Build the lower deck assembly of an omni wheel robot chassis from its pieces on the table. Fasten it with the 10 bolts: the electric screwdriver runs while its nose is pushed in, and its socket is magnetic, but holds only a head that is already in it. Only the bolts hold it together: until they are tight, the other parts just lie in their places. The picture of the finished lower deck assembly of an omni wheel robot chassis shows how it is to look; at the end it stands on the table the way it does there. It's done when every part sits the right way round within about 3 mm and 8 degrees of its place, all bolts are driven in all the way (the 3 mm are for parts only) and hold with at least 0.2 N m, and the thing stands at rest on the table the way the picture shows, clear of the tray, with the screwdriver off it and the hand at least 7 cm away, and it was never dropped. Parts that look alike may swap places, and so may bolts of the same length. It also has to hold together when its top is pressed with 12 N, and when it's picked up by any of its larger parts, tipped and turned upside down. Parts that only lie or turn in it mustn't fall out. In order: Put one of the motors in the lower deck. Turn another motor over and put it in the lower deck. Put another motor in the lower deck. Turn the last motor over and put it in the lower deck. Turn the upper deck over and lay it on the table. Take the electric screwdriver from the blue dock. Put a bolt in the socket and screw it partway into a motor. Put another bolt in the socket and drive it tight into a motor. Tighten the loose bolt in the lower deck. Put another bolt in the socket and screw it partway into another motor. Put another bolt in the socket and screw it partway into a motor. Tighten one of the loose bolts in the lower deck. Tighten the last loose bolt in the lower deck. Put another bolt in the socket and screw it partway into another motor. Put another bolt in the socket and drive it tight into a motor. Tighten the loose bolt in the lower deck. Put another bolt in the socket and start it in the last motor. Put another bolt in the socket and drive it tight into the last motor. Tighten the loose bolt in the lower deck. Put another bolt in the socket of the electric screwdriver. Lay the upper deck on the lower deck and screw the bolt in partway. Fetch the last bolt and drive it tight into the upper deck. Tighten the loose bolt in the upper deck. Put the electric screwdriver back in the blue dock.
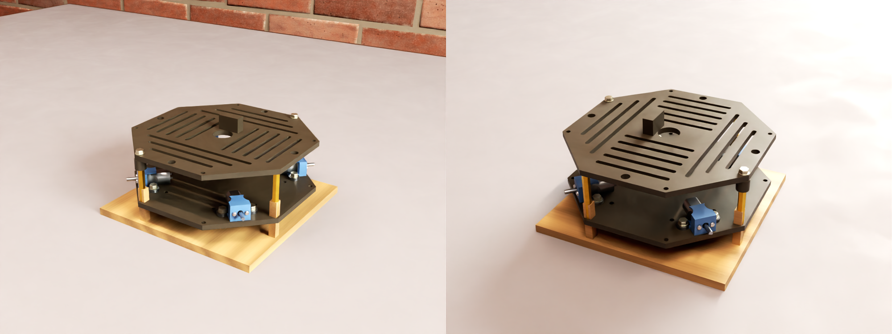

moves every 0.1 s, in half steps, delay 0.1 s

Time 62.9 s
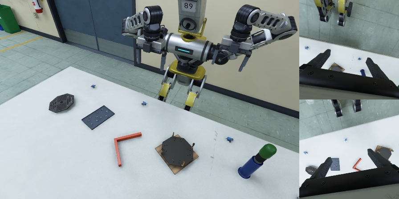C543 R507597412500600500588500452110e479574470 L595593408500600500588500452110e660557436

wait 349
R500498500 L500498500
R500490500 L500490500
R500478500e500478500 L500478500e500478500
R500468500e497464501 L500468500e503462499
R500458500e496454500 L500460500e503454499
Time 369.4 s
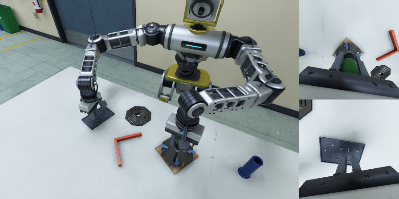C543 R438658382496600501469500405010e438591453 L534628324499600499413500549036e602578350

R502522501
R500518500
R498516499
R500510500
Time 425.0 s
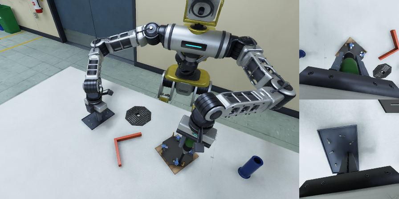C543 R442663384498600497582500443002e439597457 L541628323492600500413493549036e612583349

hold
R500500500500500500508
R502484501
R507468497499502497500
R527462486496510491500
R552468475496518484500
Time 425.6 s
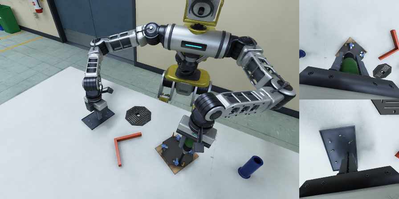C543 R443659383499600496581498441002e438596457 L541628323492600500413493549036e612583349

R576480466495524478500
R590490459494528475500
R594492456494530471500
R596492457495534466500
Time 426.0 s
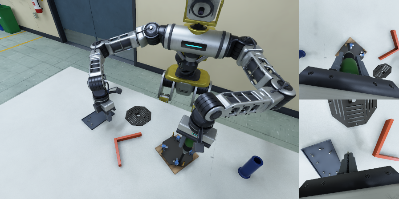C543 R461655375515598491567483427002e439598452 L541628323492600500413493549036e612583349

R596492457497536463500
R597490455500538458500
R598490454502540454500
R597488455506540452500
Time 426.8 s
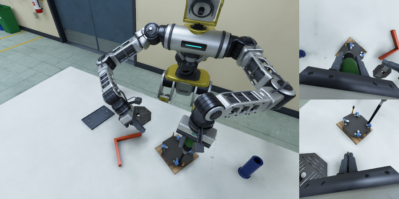C543 R504650356564572473496468405002e448612441 L541628323492600500413493549036e612583349

R592488460515524455500
R589492460515520460500
R586504461514516464500
R583514463512514468500
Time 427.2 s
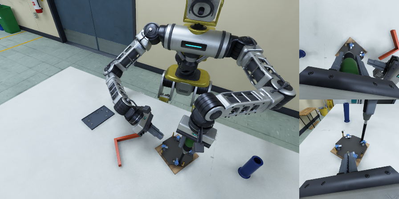C543 R525648346579551468471485405002e457621434 L541628323492600500413493549036e612583349

R574524470511512474500
R559526475508508479500
R535522484504504489500
R513516494
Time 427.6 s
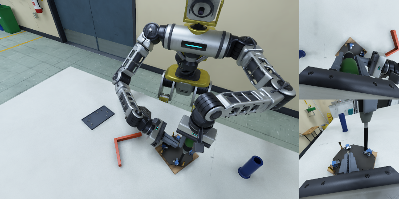C543 R540653340586538465463499407002e469629428 L541628323492600500413493549036e612583349

R505514499500500500500
R505514499
R507514497
R504512498
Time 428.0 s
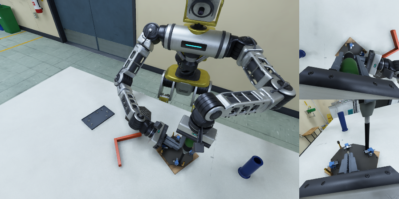C543 R541656339586538465463499407002e471631427 L541628323492600500413493549036e612583349

hold
R500508500
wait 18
R500510500 L501498498
R497514501 L501496498
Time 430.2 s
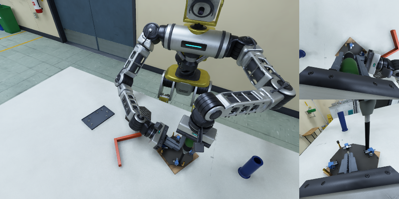C543 R542656339586537465463499407002e472631427 L541628323492600500413494549036e612583349

L503492499
R497516501 L503486499
L496482500500500493500
L486484501498500487500
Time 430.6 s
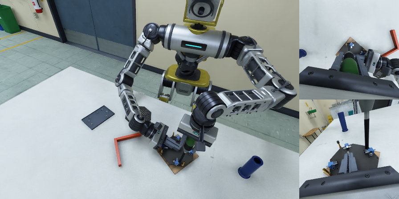C543 R541656339586537465463499407002e472632427 L542626323493600500413494549036e613582349

R499514502 L476488504497500489500
R500512500 L472492504
R500510500 L474500505
R500508500 L476504504
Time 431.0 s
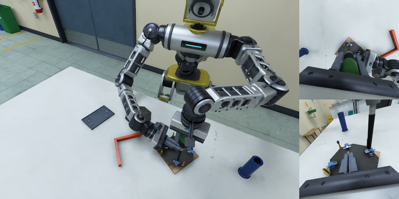C543 R541656339586537465463499407002e472632427 L536624324499600499413500549036e605579350

L485508502
L495508501
L500506500
L500504500
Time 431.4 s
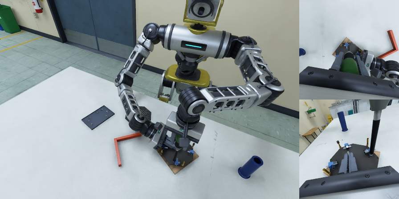C543 R542656339586537465463499407002e472631427 L534626325499600498413500549036e602580350

L501504498
hold
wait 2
L500500500
L500502500
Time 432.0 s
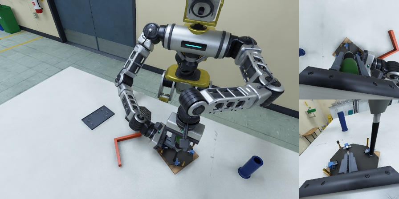C543 R542656339586537465463499407002e472631427 L534627325499600498413500549036e602580350

L500504500
hold
hold
hold
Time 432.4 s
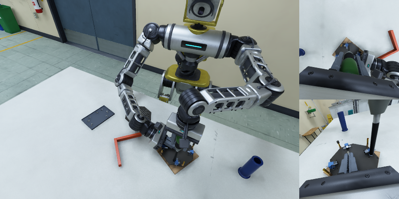C543 R542656339586538465463499407002e472631427 L534627325499600498413500549036e602580350

Le500492500
hold
hold
hold
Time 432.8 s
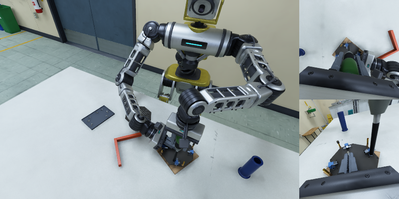C543 R542656339586538465463499407002e473630427 L534627325499600498413500549036e602579350

L501502498
hold
hold
hold
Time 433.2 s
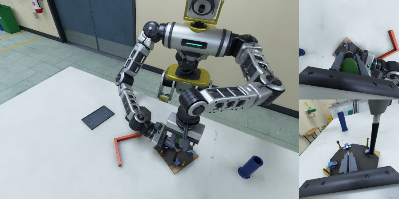C543 R542656339586537465463499407002e473630427 L534627325499600498413500549036e602579350

hold
hold
hold
hold
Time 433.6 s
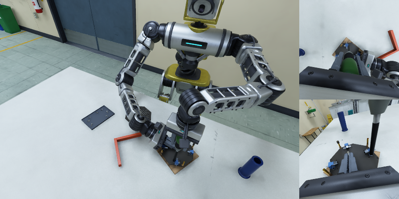C543 R542656339586537465463499407002e473630427 L534627325499600498413500549036e602579350

hold
hold
hold
hold
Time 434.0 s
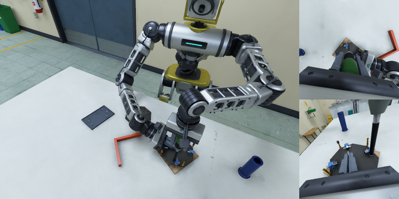C543 R542656339586537465463499407002e473630427 L534627325499600498413500549036e602579350

hold
L500500500
L501498498
hold
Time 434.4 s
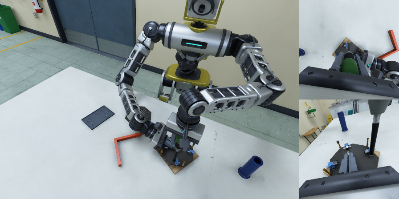C543 R542656339586537465463499407002e473630427 L534627325499600498413500549036e602579350

hold
L500500500
L500502500
hold
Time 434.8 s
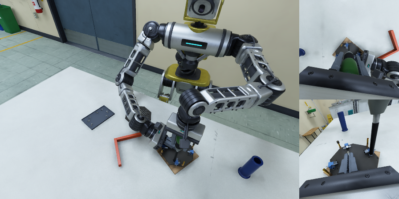C543 R542656339586537465463499407002e473630427 L534627325499600498413500549036e602579350

hold
hold
hold
hold
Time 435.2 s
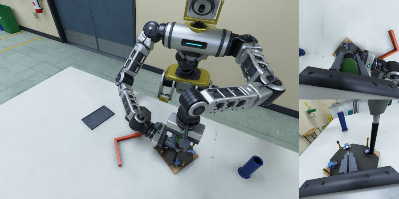C543 R542656339586537465463499407002e473630427 L534627325499600498413500549036e602579350

hold
hold
hold
hold
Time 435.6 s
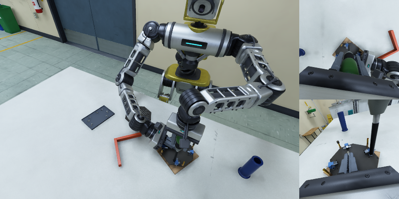C543 R542656339586537465463499407002e473630427 L534627325499600498413500549036e602579350

hold
hold
hold
hold
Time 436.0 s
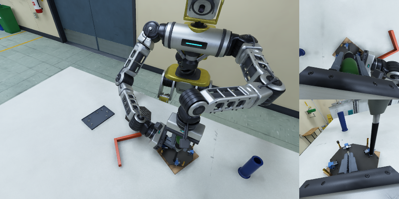C543 R542656339586537465463499407002e473630427 L534627325499600498413500549036e602579350

hold
hold
hold
hold
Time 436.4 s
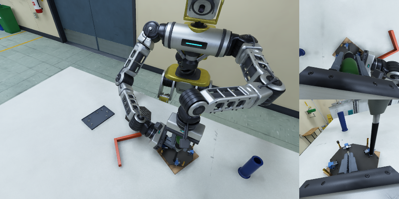C543 R542656339586537465463499407002e473630427 L534627325499600498413500549036e602579350

hold
hold
hold
L498504499
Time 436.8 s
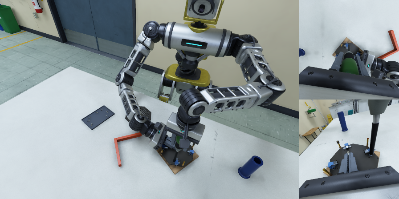C543 R542656339586537465463499407002e473630427 L534627325499600498413500549036e602579350

L498510499
L498514499501500498500
L497512501499500497500
L495510501500500496500
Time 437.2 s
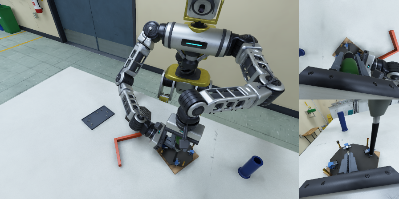C543 R542656339586538465463499407002e473630427 L534628325499600498413500549036e602580350

L493508500500500493500
L493508500
L495508501500500496500
L495508501500500496500
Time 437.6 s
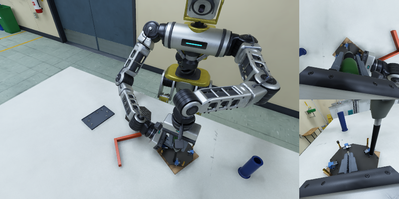C543 R542656339586537465463499407002e473630427 L533628325504600497413505548036e597579351

hold
hold
hold
L500508500
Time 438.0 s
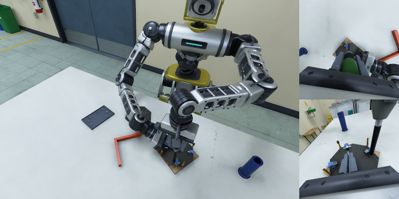C543 R542656339586537465463499407002e473630427 L532628325506600497413507548036e596579351

hold
L500510500
hold
hold
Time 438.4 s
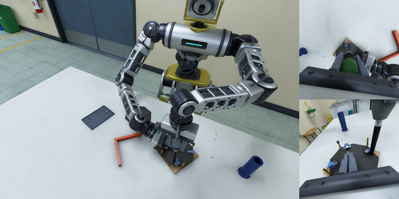C543 R542656339586537465463499407002e473630427 L532629325506600497413507548036e596579351

hold
hold
hold
hold
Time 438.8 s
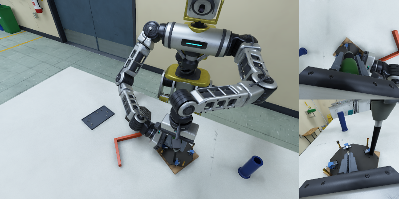C543 R542656339586537465463499407002e473630427 L532629325506600497413507548036e596579351

hold
L500510500
hold
hold
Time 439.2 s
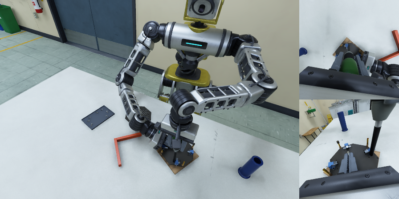C543 R542656339586537465463499407002e473630427 L532629325506600497413507548036e596579351

hold
hold
hold
hold
